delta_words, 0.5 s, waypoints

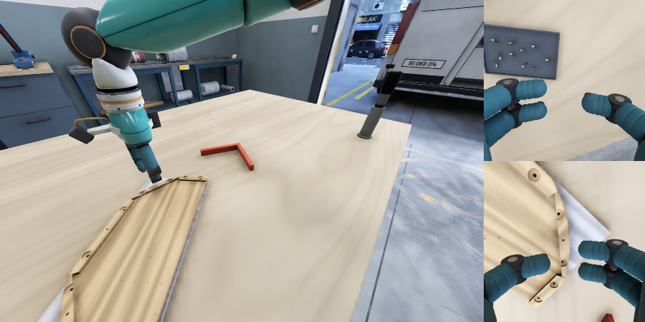R -201 234 274, -3 100 0, -65 -1 76, 24, tips 0 -21 129, 12 20 131, -12 20 131. L -411 142 -121, 0 100 0, 97 0 23, 30, tips 0 24 130, 12 -23 131, -12 -23 131. Base. Head -46 36. Camera 292, 0 59 81, 100 0 0

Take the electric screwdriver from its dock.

R right 163 up 91 away 72 tipnear 1 cw 28 tipright 1 open 6t500497500i500503500m500503500 L right 0t500500500i500500500m500500500 E501500
